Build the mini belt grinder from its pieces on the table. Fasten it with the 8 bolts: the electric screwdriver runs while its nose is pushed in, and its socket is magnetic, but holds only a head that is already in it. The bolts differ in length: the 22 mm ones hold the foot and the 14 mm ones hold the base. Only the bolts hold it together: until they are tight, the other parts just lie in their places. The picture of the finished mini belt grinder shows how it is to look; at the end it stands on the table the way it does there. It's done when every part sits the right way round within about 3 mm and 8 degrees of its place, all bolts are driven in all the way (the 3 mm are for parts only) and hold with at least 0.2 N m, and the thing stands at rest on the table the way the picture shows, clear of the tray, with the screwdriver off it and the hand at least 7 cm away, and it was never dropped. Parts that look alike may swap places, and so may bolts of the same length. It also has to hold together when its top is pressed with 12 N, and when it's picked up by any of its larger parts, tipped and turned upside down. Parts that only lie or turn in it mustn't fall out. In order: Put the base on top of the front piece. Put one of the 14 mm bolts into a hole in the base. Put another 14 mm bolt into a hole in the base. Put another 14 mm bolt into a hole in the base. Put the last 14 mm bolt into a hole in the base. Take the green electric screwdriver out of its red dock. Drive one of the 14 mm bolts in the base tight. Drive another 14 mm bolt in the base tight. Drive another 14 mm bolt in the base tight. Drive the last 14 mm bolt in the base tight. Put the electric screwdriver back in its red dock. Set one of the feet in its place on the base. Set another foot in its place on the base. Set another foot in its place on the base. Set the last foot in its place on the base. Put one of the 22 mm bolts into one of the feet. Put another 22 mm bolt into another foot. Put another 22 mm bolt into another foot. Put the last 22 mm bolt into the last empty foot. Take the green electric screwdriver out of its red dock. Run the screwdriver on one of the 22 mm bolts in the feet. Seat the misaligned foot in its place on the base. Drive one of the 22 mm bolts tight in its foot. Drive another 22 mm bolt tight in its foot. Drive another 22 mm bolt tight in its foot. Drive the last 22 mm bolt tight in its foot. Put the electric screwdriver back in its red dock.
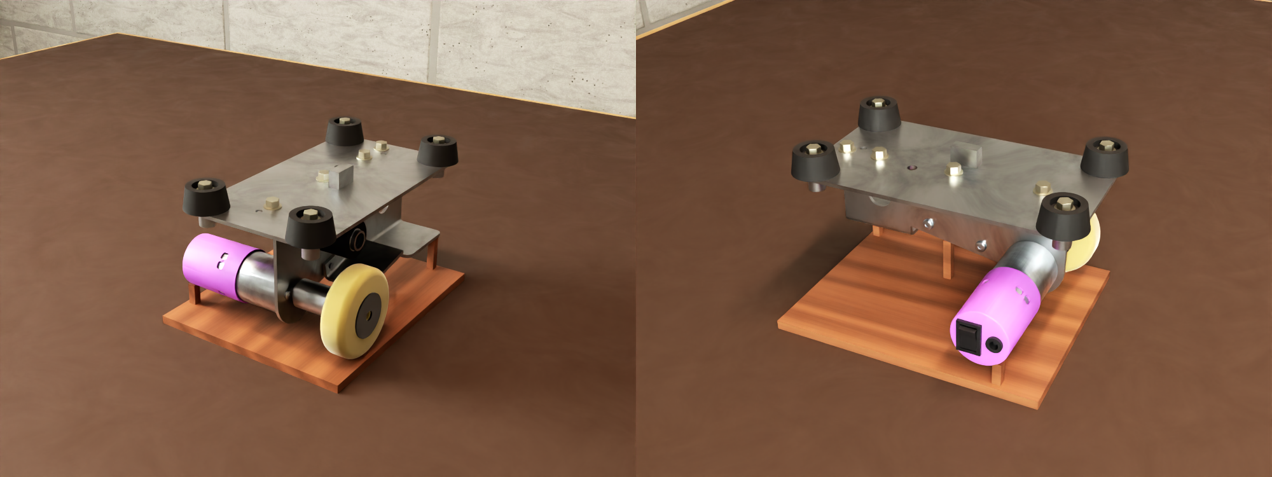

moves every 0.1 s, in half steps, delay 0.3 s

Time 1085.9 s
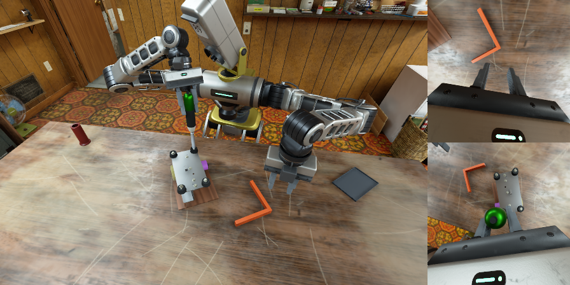C543 R482590382517589457407500464031e413579419 L548619332500600500595500468039e605585371

Re507514488
hold
R502506501
R500502500e498488506
R501498498
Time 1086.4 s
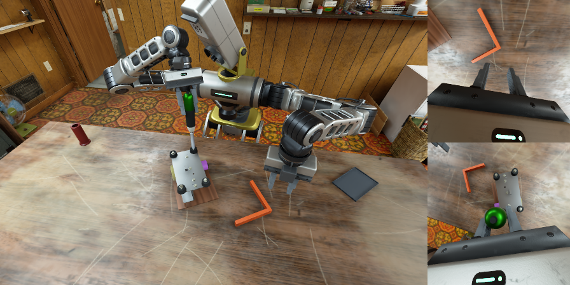C543 R482591382516589457407500464031e413580419 L548619332500600500595500468039e605585371

R501494498e500482510
R501496498e501482513
R501494498
L500498500
Re498492503
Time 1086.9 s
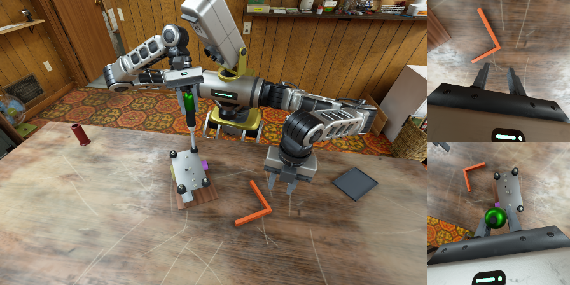C543 R482590382517590459407500464031e413578419 L548619332500600500595500468039e605585371

hold
hold
hold
hold
hold
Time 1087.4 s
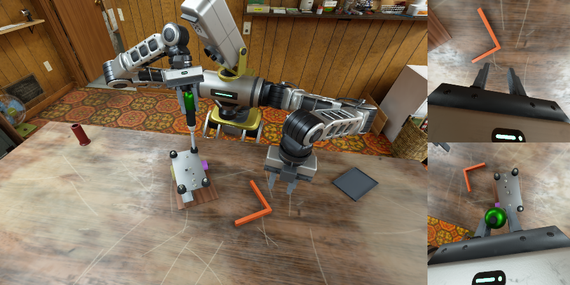C543 R482589382516590459407500464031e413576421 L548619332500600500595500468039e605585371

hold
hold
hold
hold
hold
hold
hold
R500498500
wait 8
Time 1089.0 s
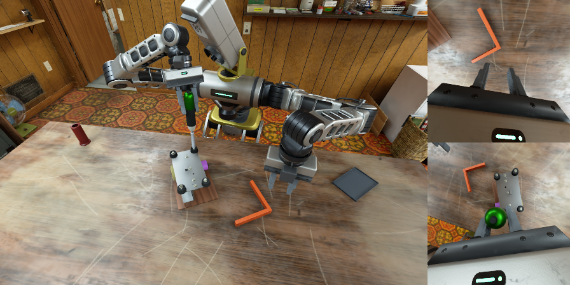C543 R482589382516590459407500464031e413576421 L548619332500600500595500468039e605585371

R500500500
R502504501
R502508501
R500508500
R500508500
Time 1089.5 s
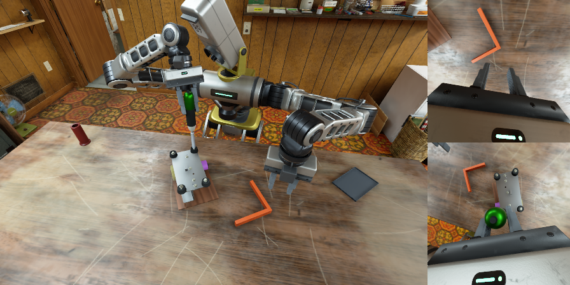C543 R482589382516590459407500464031e413576421 L548619332500600500595500468039e605585371

hold
R500506500
R500508500
hold
R498508499
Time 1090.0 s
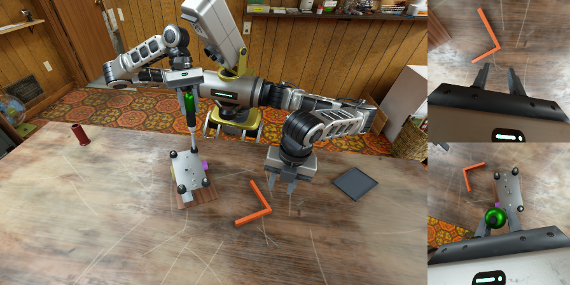C543 R482590382516590458407500464031e413576421 L548619332500600500595500468039e605585371

hold
R500508500
R500510500
hold
hold
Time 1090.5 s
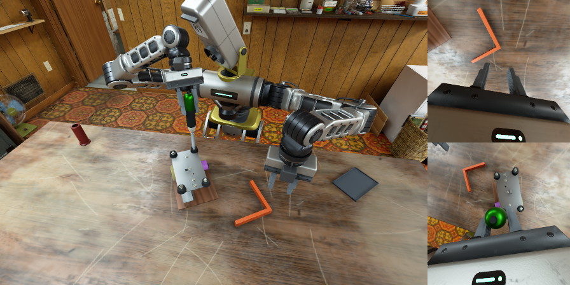C543 R482590382517589458407500464031e412577421 L548619332500600500595500468039e605585371

hold
hold
hold
hold
Re509530477
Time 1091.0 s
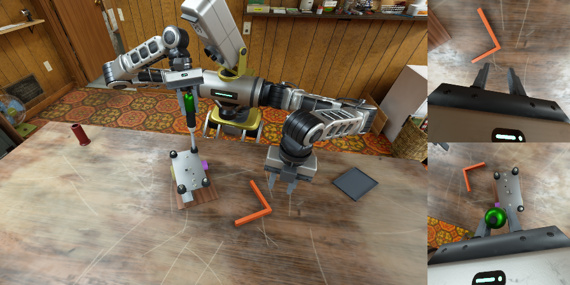C543 R482591382517589458407500464031e412577421 L548619332500600500595500468039e605585371

hold
R498508499
hold
R499508502
R500510500
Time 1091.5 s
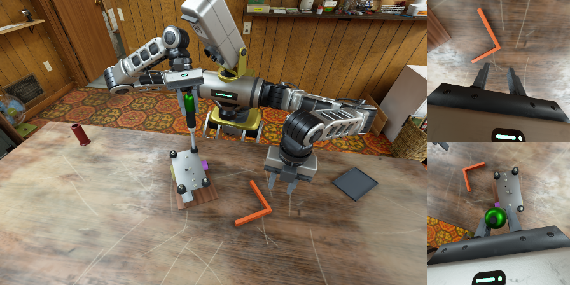C543 R482591382517589458407500464031e413580418 L548619332500600500595500468039e604586371

hold
hold
hold
hold
hold
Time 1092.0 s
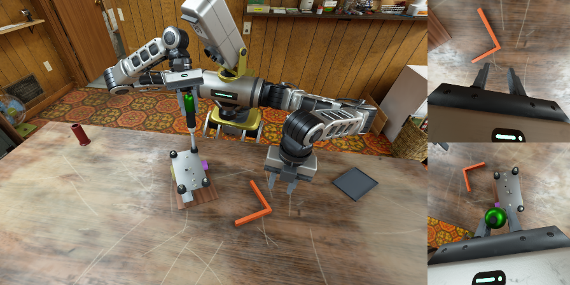C543 R482591382517589458407500464031e413581418 L548619332500600500595500468039e604585371

hold
hold
hold
Re504512491
R500508500
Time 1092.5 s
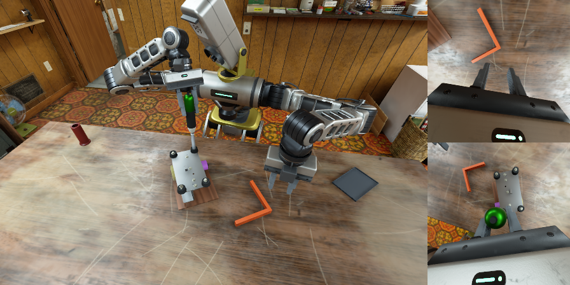C543 R482591382517589458407500464031e413581418 L548619332500600500595500468039e604586371

hold
R500508500
hold
R498510499
hold
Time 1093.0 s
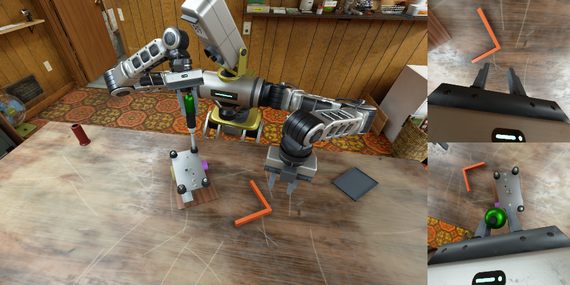C543 R482592382517589458407500464031e414582417 L548619332500600500595500468039e604586371

hold
R500508500
hold
hold
hold
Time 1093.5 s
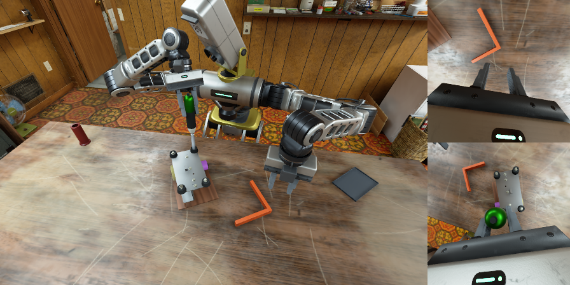C543 R482592382517589458407501464031e413582417 L548619332500600500595500468039e604586371

hold
hold
hold
Re503512492
hold
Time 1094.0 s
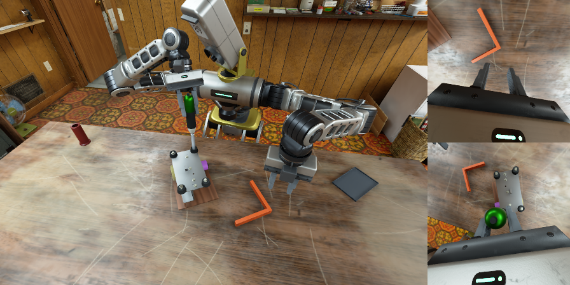C543 R482592382517589458407500464031e413582417 L548619332500600500595500468039e604586371

R498506499
R498500499e496490505
R500492500e496476512
R500482500e497466518
R499472502e500460520
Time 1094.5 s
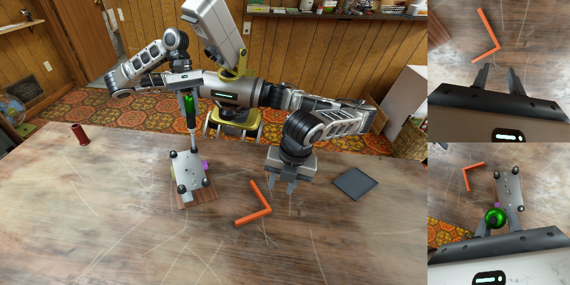C543 R482592382517589458407500464031e414583417 L548619332500600500595500468039e604586371

R499464502e501458523
R500470500e502464521
R500480500
R500488503e500486510
hold
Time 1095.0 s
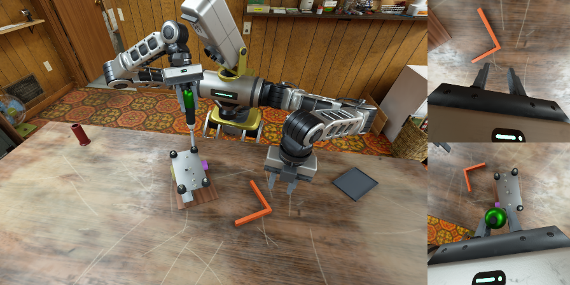C543 R482588382516590459407500464031e413575421 L548619332500600500595500468039e605585371

hold
hold
hold
hold
hold
hold
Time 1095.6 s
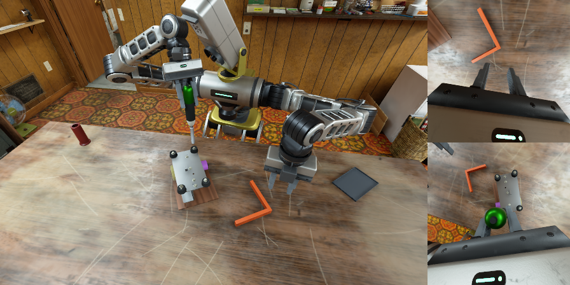C543 R482584382516590459407500464031e413571423 L548619332500600500595500468039e604585371

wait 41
R502498494500502500500
R505498484500506500500
R510498465500512500500
R517498446499520502500
R523498430499526502500
R529500420498532499500
R531502414498534499500
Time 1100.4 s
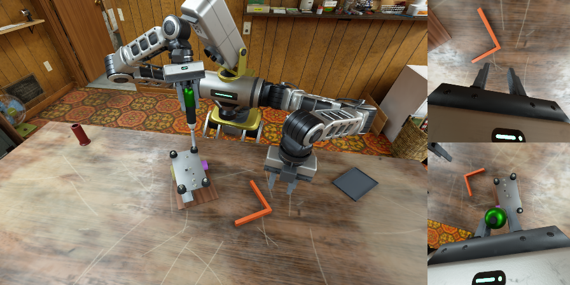C543 R484584377514590458405500470031e416571422 L548619332500600500595500468039e604586371

R532502409500536500500
R528502414500534500500
R524500423497530500500
R517496443497522500500
R510494463497514500500
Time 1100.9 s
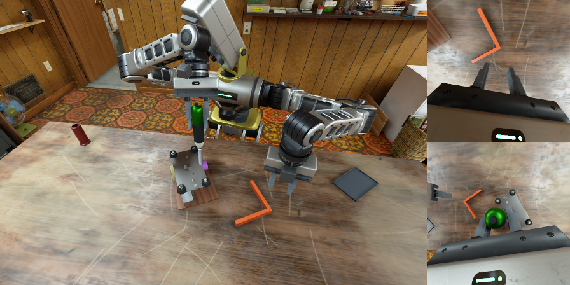C543 R491585354500590457400500500031e432567412 L548619332500600500595500468039e604585371

R504496481498508499500
hold
R501498498
hold
hold
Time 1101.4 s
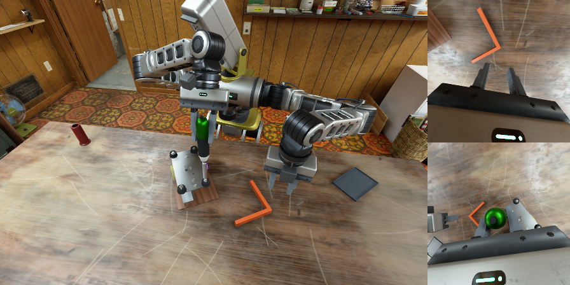C543 R494585343493590456401500515031e446565408 L548619332500600500595500468039e604586371

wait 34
R500498503
R501502506499500502500
R501504506
R501508506
R499508504498500499500
R498506503
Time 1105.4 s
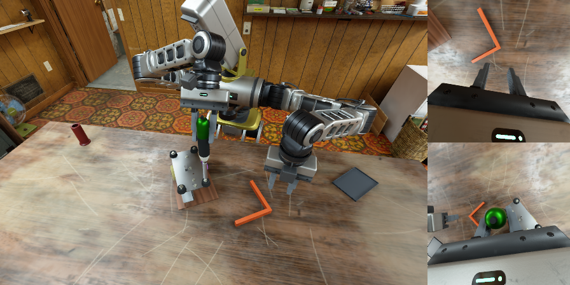C543 R495585344493589456401500515031e446565408 L548619332500600500595500468039e604586371

hold
hold
R502498501
hold
hold
hold
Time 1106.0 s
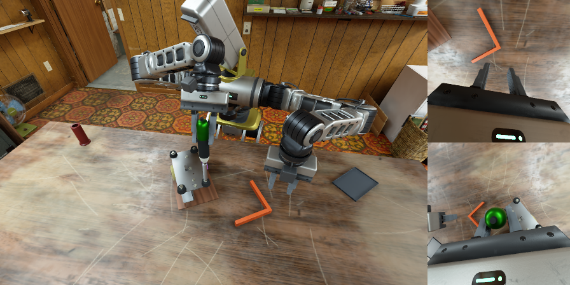C543 R494587344493589455401500515031e444566408 L548619332500600500595500468039e604586371

hold
R499502502
R499506502
R499506502
R500504500
R500504500
R500506500
R499508502
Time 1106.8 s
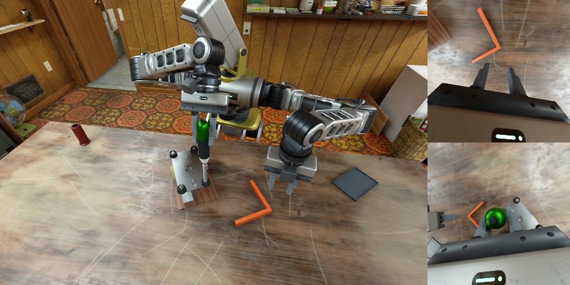C543 R494588344493589455401500515031e443567408 L548619332500600500595500468039e604586371

hold
R500508500
R500502500
R501506498
hold
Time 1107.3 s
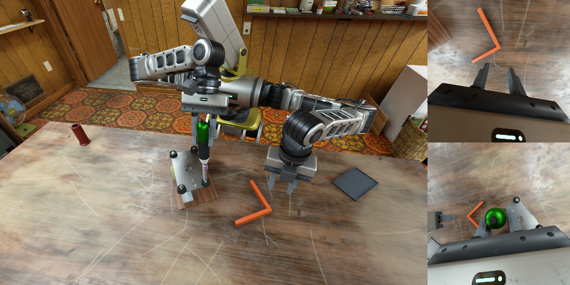C543 R494589345493589455401500515031e443567408 L548619332500600500595500468039e604586371

R501506498
R500506500
hold
hold
hold
